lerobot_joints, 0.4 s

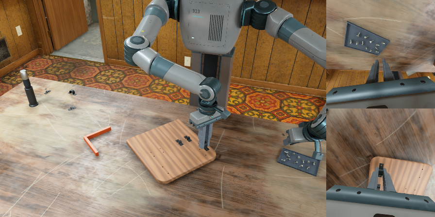R joints 83 0 -99 77 -96 80 27, 599 113 67, 0 -1 -100, 78 -63 0, 15. L joints 64 57 -75 78 105 -107 -134, 489 435 75, -56 -26 -79, 41 -91 1, 14. Torso joints 694. Base. Camera 1486 259 857, -77 -28 -57, -33 94 -1
{"right_j1.pos": 82.7, "right_j2.pos": -0.3, "right_j3.pos": -98.7, "right_j4.pos": 76.8, "right_j5.pos": -95.6, "right_j6.pos": 80.1, "right_j7.pos": 27.0, "right_grip.pos": 12, "left_j1.pos": 64.2, "left_j2.pos": 57.3, "left_j3.pos": -74.8, "left_j4.pos": 78.1, "left_j5.pos": 104.8, "left_j6.pos": -107.0, "left_j7.pos": -133.9, "left_grip.pos": 11, "t1.pos": 694.1, "forward.pos": 0.0, "left.pos": 0.0, "turn_left.pos": 0.0}

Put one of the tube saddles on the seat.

{"right_j1.pos": 82.8, "right_j2.pos": -0.3, "right_j3.pos": -98.7, "right_j4.pos": 76.8, "right_j5.pos": -95.6, "right_j6.pos": 80.1, "right_j7.pos": 27.0, "right_grip.pos": 0, "left_j1.pos": 61.4, "left_j2.pos": 65.3, "left_j3.pos": -75.8, "left_j4.pos": 94.0, "left_j5.pos": 86.7, "left_j6.pos": -95.2, "left_j7.pos": -150.3, "left_grip.pos": 7, "t1.pos": 694.1, "forward.pos": -0.1, "left.pos": 0.2, "turn_left.pos": 0.0}
